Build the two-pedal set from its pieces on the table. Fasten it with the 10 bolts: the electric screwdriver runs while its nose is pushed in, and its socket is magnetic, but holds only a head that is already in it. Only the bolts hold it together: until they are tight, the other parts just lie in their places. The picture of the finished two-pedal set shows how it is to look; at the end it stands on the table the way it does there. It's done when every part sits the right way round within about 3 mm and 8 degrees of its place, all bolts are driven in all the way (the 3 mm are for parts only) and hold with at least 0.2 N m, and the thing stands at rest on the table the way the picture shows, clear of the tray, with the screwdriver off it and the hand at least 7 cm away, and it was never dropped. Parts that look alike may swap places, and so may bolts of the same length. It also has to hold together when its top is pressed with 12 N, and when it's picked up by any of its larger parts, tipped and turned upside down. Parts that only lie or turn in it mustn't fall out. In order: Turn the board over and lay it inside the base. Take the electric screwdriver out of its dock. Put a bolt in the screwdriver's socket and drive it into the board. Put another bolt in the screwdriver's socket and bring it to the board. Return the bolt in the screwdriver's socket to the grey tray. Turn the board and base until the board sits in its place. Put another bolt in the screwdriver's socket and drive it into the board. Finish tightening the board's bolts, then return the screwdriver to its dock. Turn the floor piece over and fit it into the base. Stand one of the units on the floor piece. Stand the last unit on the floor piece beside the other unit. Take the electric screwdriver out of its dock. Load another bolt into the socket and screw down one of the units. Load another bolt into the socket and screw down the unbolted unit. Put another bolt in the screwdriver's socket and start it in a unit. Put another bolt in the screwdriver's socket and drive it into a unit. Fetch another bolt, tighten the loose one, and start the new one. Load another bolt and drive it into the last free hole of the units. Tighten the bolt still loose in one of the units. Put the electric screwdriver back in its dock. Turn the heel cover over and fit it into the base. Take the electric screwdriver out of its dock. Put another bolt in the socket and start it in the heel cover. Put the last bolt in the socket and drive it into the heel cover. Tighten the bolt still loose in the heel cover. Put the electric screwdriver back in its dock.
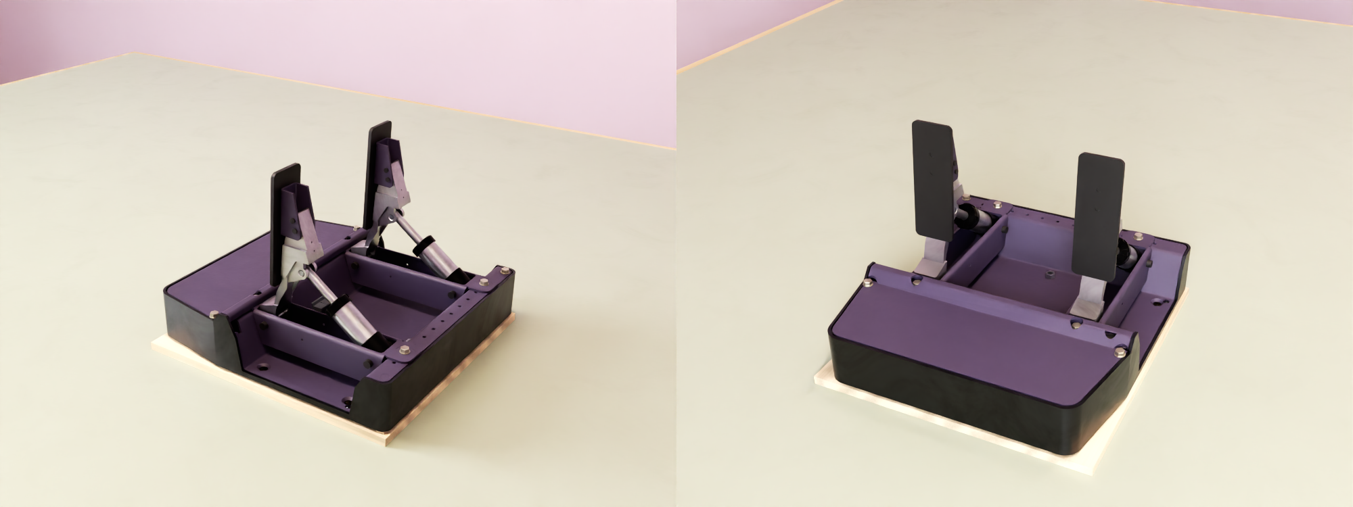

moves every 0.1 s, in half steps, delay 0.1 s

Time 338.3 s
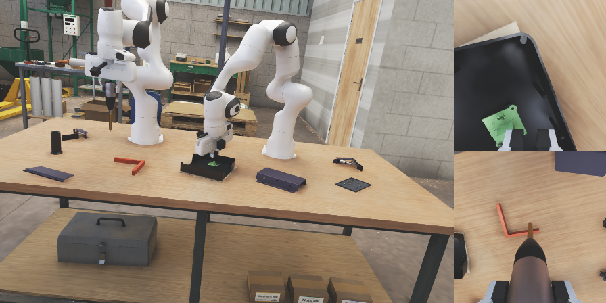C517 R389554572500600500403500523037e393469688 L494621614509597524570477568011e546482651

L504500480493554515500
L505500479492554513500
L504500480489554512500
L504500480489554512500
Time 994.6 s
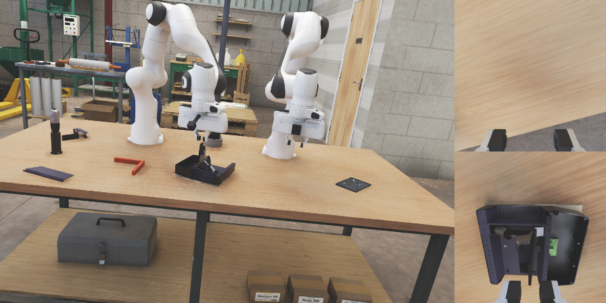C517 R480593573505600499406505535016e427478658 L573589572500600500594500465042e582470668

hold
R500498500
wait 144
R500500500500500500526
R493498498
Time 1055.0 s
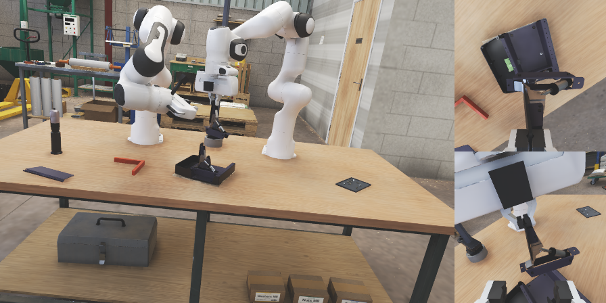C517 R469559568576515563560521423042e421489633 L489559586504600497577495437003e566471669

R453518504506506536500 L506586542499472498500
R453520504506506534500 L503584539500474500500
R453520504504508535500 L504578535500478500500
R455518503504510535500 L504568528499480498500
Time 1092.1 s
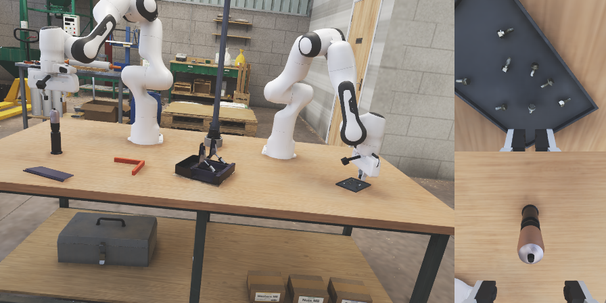C517 R319576605500600500400500502060e384470689 L659627602500600500493500600009e596487633

R500522500
R500530500499500498500
R501540502
R501546502
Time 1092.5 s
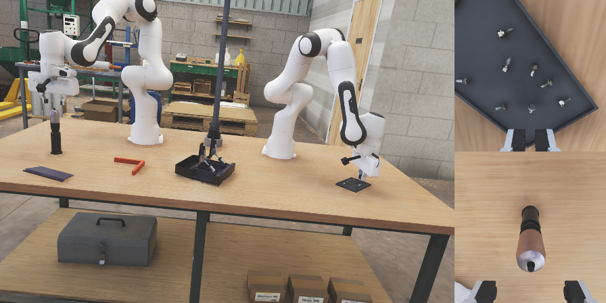C517 R319580605500600500400500501060e383470685 L659627602500600500493500600009e596487633

R502548499
R499546498
R497536499
R500528500
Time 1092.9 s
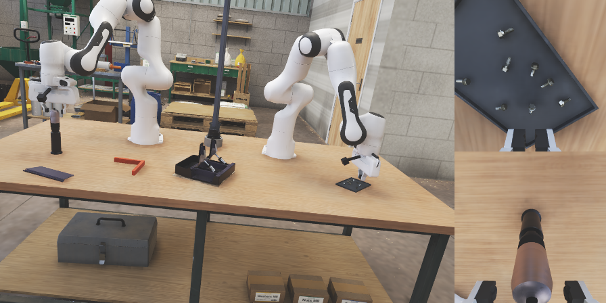C517 R319589605501600500400501502060e383470676 L659627602500600500493500600009e596487633

R500518500
R500510500
hold
hold
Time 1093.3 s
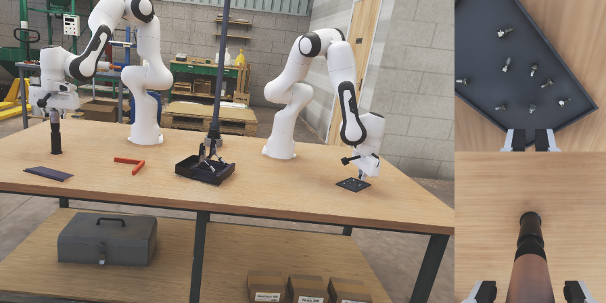C517 R319594605500600500400500501060e383471671 L659627602500600500493500600009e596487633

hold
R499500498500500500497
hold
R500500500500500500497
R500500500500500500497
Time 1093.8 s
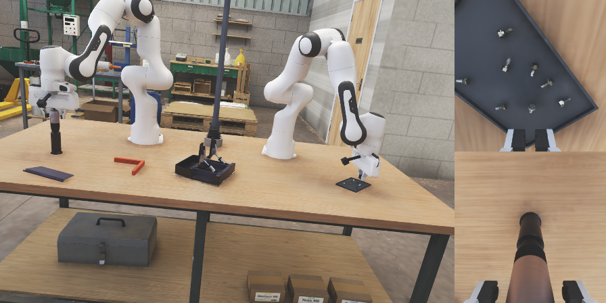C517 R319594604500600500400500501057e384471670 L659627602500600500493500600009e596487633

hold
R500500500500500500497
hold
R500500500500500500497
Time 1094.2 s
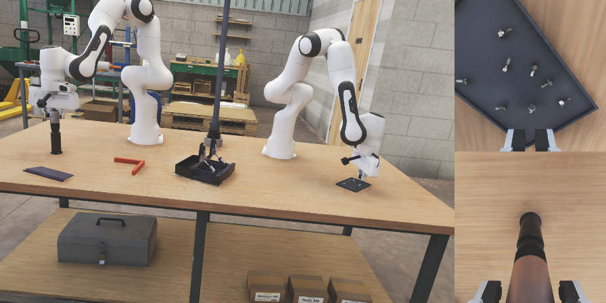C517 R319594604500600500400500501051e384471670 L659627602500600500493500600009e596487633

hold
R500500500500500500497
hold
R500500500500500500497
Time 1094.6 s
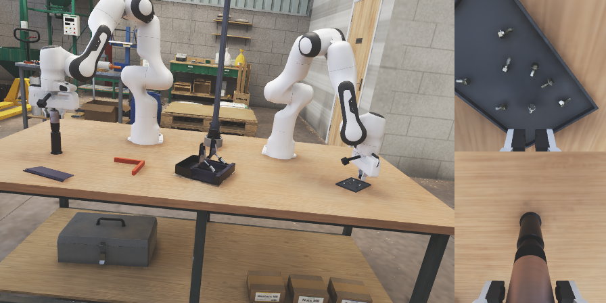C517 R319594604500600500400500501045e384471670 L659627602500600500493500600009e596487633

hold
R500500500500500500497
hold
R500500500500500500497
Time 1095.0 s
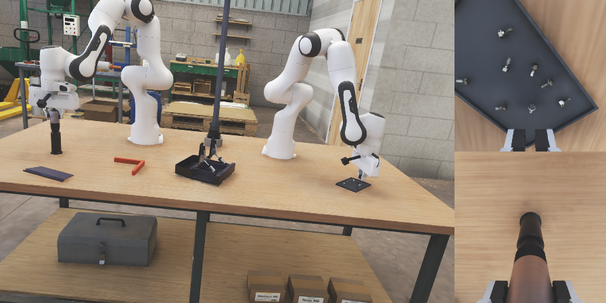C517 R319594604500600500400500501039e384471670 L659627602500600500493500600009e596487633

hold
R500500500500500500497
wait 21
R500500500500500500490
R500500500500500500490
R500500500500500500490
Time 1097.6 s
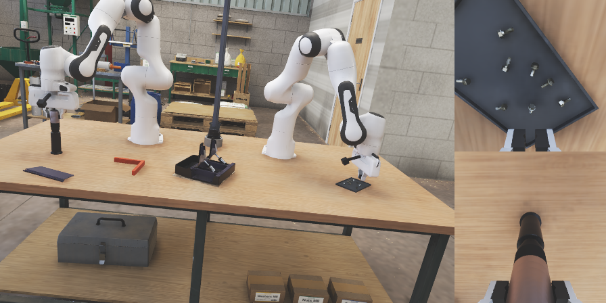C517 R319594604500600500400500501037e384471670 L659627602500600500493500600009e596487633

R500498500
R500494500
R500484500
R500472500
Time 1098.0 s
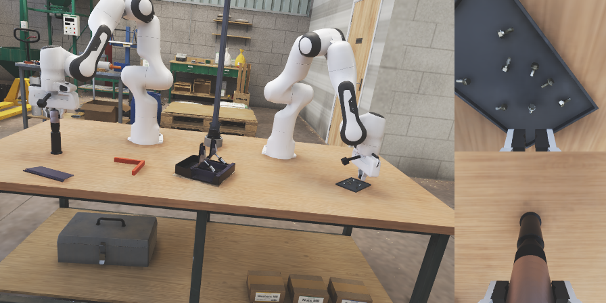C517 R319594605500600500400500501037e383471671 L659627602500600500493500600009e596487633

R500454500
R500438500
R499422498
R500416500
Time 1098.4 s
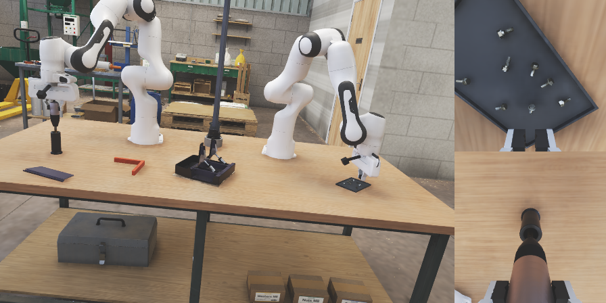C517 R319583605500600500400500501037e383470680 L659627602500600500493500600009e596487633

R499422498
R499434498
R499452498
R497466499
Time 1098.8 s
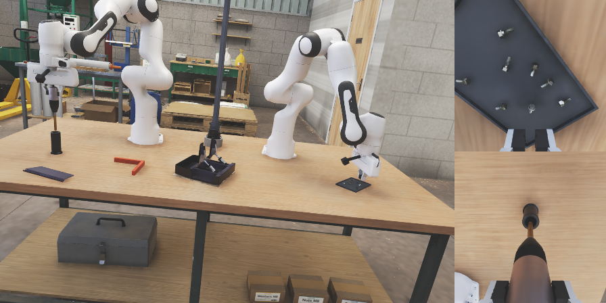C517 R319568604500600500400500502037e384470692 L659627602500600500493500600009e596487633

R500484500
hold
hold
hold
hold
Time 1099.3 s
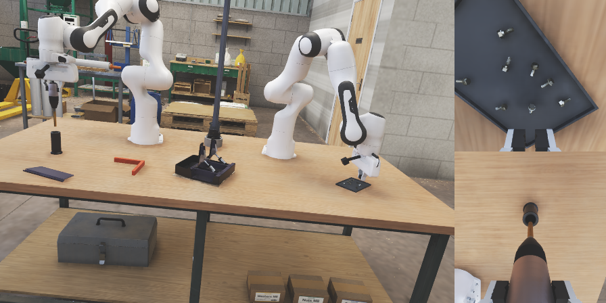C517 R319565604500600500400500502037e385471695 L659627602500600500493500600009e596487633

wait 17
L500502500500504500500
L500506500500508500500
L498512501500510500500
L497514499500512500500
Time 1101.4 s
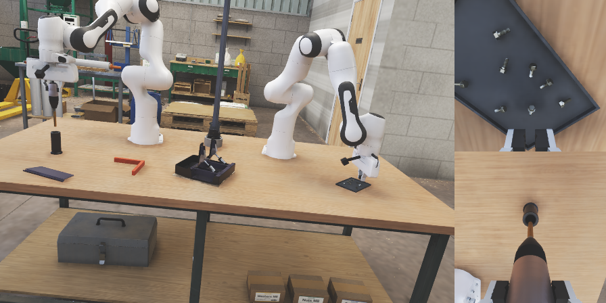C517 R319566604500600500400500502037e385471695 L659628602500600500497500600009e597488633

L497514499499510498500
L500512500499506498500
L499512503500504500500
L500508500
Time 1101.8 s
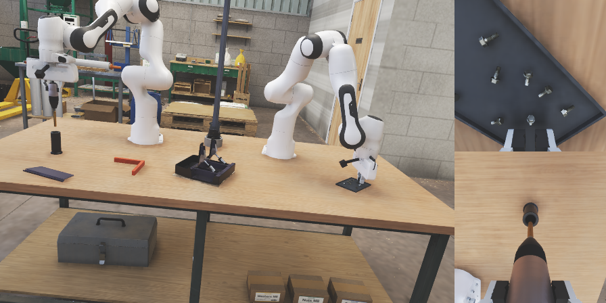C517 R319566604500600500400500501037e385471695 L659631602501600500503500600009e598489631

L500506500
L500506500
L500506500
hold
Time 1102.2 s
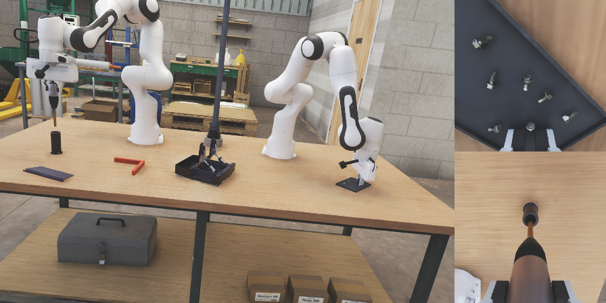C517 R319566604500600500400500502037e385471695 L659632602500600500504500600009e599490630

hold
L500500500
hold
L500500500500500500497
L500502500
hold
L500500500500500500497
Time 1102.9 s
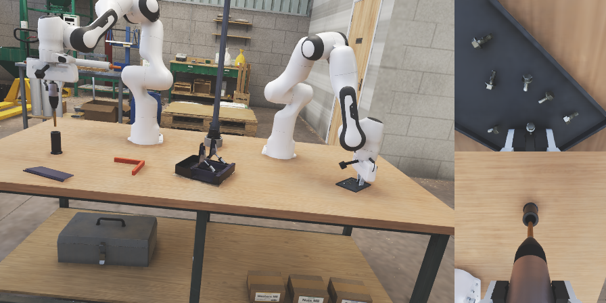C517 R319566604500600500400500502037e385471695 L659633602500600500504500600003e599491630

hold
hold
L500502500500500500506
hold
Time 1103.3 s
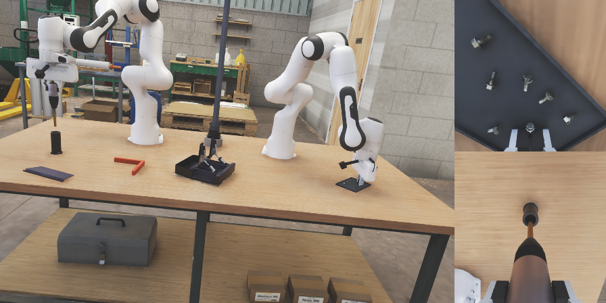C517 R319566604500600500400500502037e385471695 L659633602500600500504500600002e599491630

hold
L500500500
L500498500
L500492500
L500486500
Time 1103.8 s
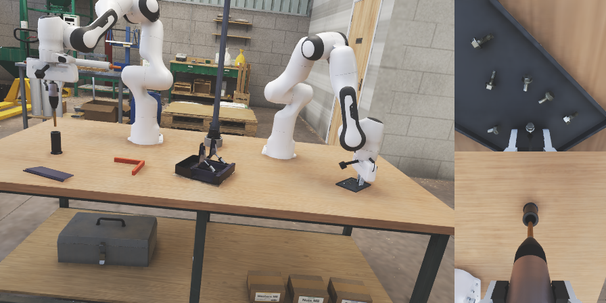C517 R319566604500600500400500502037e385471695 L659633602500600500504500600002e599491630

L498482501
L499480503
L501484502
L502490499
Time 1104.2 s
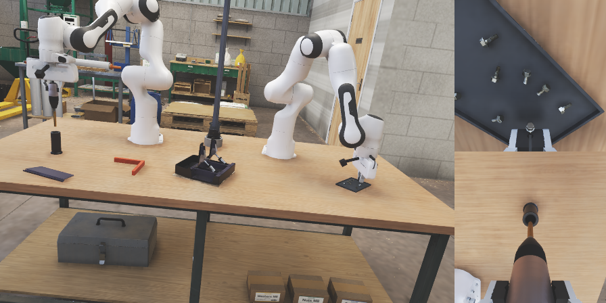C517 R319565604500600500400500502037e385471695 L659630602500600500504500600002e598488633

L500496500
hold
L500500500
hold
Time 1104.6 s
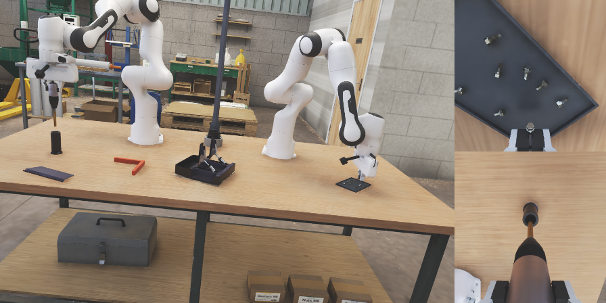C517 R319565604500600500400500502037e385471695 L659628602500600500504500600002e597487633

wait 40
L500500500500500500490
R506496498 L494496500
R518496496 L485490499501500502500
R533494493501500496500 L465478495500500506500
R549490489500500494500 L444470492501500510500
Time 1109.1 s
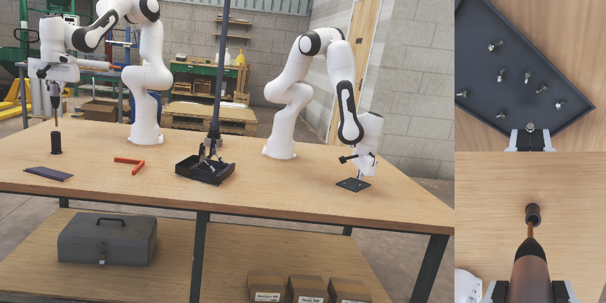C517 R322565604501600500400501502037e385471695 L657627602499600500504500600002e596486634

R566490483499500492500 L428464487500500513500
R578492479499500492500 L413462488501500516500
R584492479501500491500 L406460486502500518500
R585492483500498489500 L404460485502500518500
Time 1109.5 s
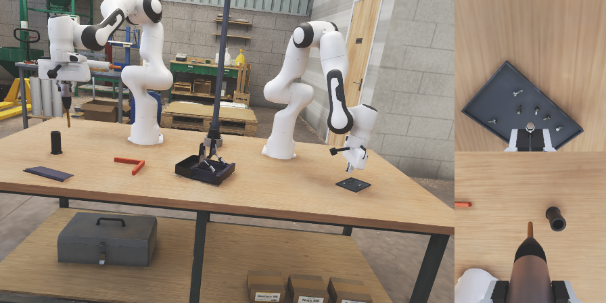C517 R334564601505600500400505502037e386471699 L643620600491600500504500600002e590479643

R586492485500498489500 L404464485500500519500
R584490486499500490500 L404468485500500519500
R586490485499500490500 L404468487500500519500
R586488485500500489500 L404466485500500519500
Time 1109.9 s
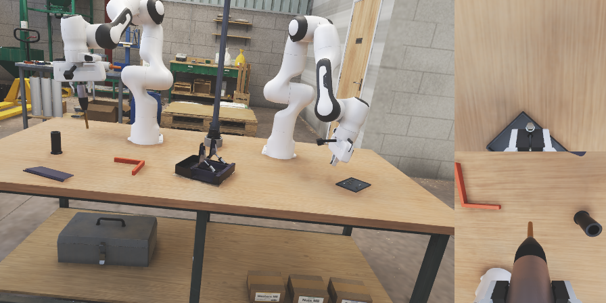C517 R354562597513599499401513502037e387472704 L620611596477597501503500600002e587473656

R585488483500500489500 L404466485500500519500
R583490484499500490500 L402466487500500519500
R588492486499498490500 L404466485500500519500
R590492486499500490500 L405468482500500519500
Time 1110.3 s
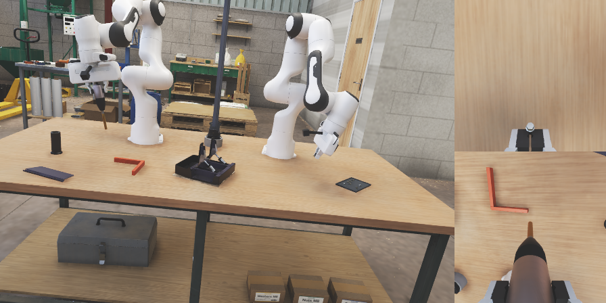C517 R373561594520598500402520502037e387473706 L599604593465594500502500600002e586471666

R588492484500500489500 L403470483500500519500
R584492486500500489500e488500496 L403472483500500519500
R585492488499500490500 L401470484500500519500
R586492487499500490500 L402470485500500519500
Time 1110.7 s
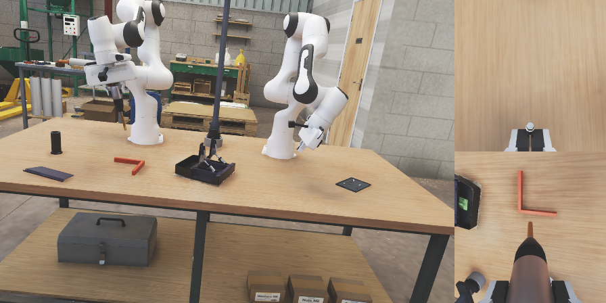C517 R391559591526596500404526502037e385473706 L579598590454589501502500600002e585470671

R586490487499498490500 L401468484500500519500
R585488489500498489500 L400470482500500519500
R584488492499500490500 L409472483500500519500
R584488492499500490500 L420476488500500517500
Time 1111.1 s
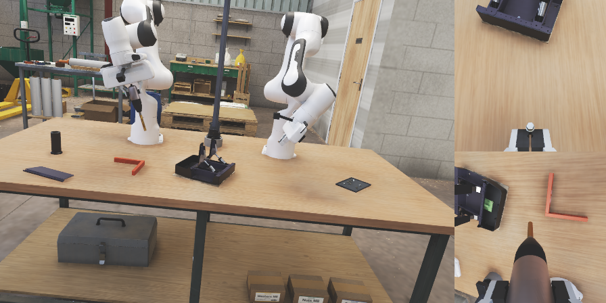C517 R410557589533594500406533502037e384473704 L558592586443582501502500600002e582469672

R587490493498500488500 L440482491500500513500
R588492491500500487500 L459486493501500508500
R588492493500500489500 L480492496500500506500
R588488493499500490500
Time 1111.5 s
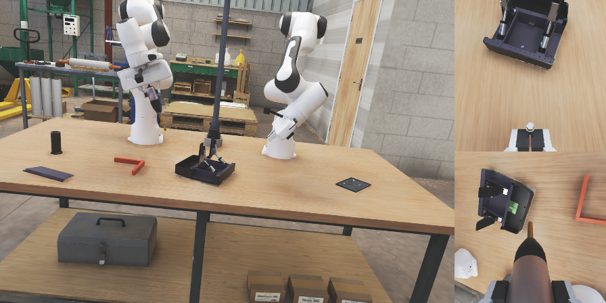C517 R429556588540592499408540502037e385472700 L547588584436577501502500600002e581469671

R587486493499500490500
R586488491499500490500
R586492491499500490500
R590492490499500490500
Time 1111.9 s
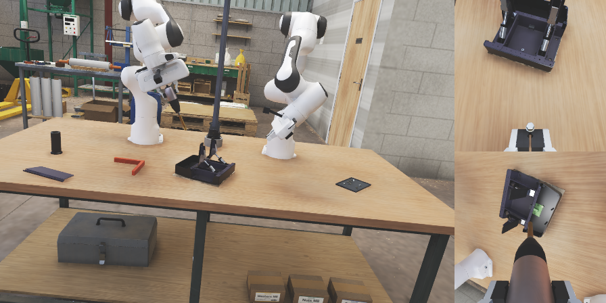C517 R447554586546589499411546502037e387470695 L546588584436577501502500600002e581469671

R590492490499500490500
R590490492500500489500
R588490493498500488500
R589492494498500488500
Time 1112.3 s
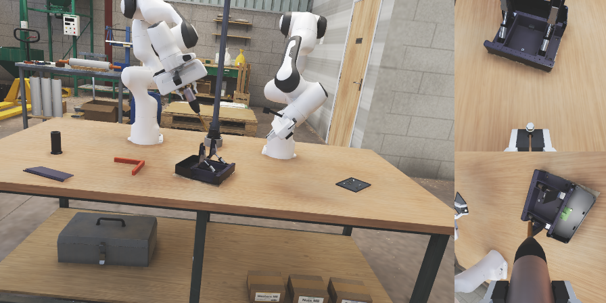C517 R464553585551586499414551502037e391469687 L546588584436577501502500600002e581469671

R588492497499500490500
R588490497499500490500
R586492498499500490500
R586496498499500490500
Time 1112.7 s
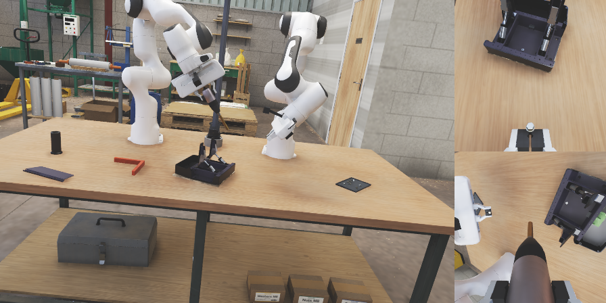C517 R485551585558582499418558501037e398469681 L546588584436577501502500600002e581469671

R586496498499500490500
R586498498499500490500
R580498500499500490500
R571500498499500492500
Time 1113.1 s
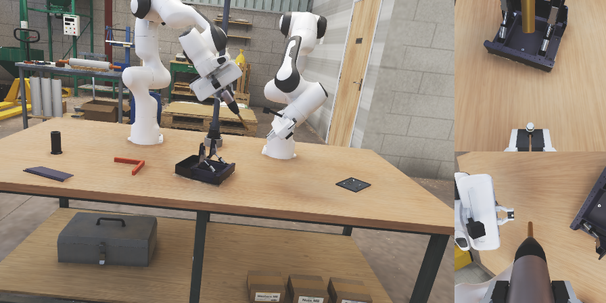C517 R504551585563578499422563501037e406469674 L546588584436577501502500600002e581469671

R557500499500500494500
R538502500
R519500500499502496500
hold
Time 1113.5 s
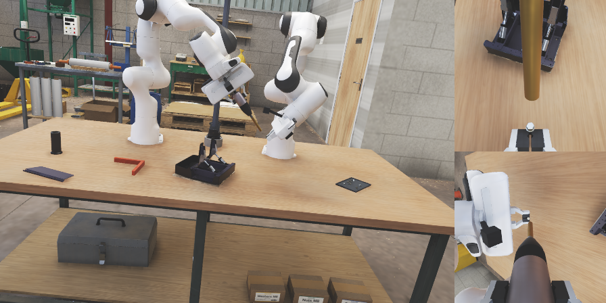C517 R514551585565576499424565501037e412471669 L546588584436577501502500600002e581469671

hold
hold
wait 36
R502500499
R504504499
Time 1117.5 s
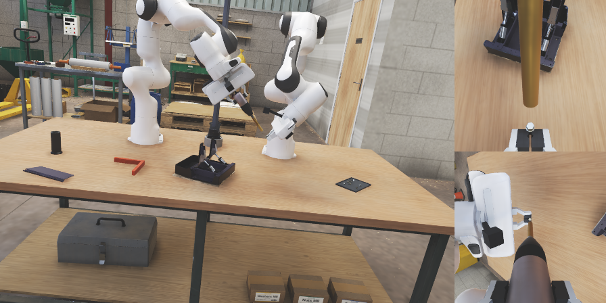C517 R515551585566575498425566501037e412471669 L546588584436577501502500600002e581469671

R508506499
R510508499
R511510500
R509508501
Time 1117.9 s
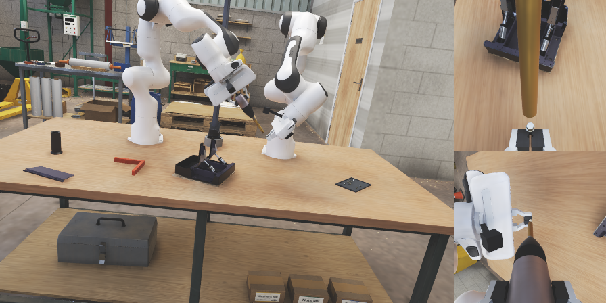C517 R517553585566575498425566501037e414471668 L546588584436577501502500600002e581469671

R509506501
R504504499
R502504499 L500498500
hold
